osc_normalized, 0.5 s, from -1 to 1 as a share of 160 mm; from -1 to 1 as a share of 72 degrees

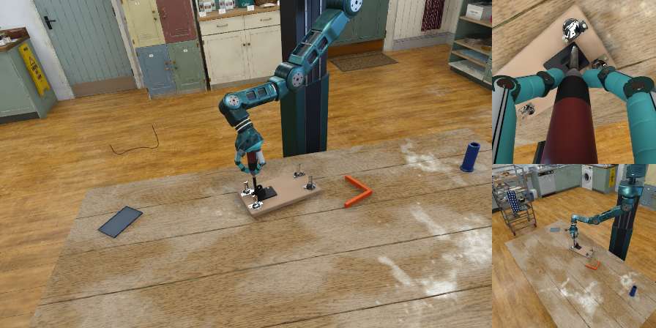R 111 -533 178, 3 0 -100, -100 -8 -3, 23, tips 0 -21 152, 16 9 151, -18 10 152. Base. Camera 897 -1123 870, -67 48 -56, 64 76 -11

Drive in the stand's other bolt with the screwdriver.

[-0.002, 0.001, -0.082, 0.000, 0.000, 0.000, 0.89, 0.000, 0.000, 0.000, 0.000, 0.000, 0.000, 0.000, 0.000, 0.000, 0.000, 0.000, 0.000]
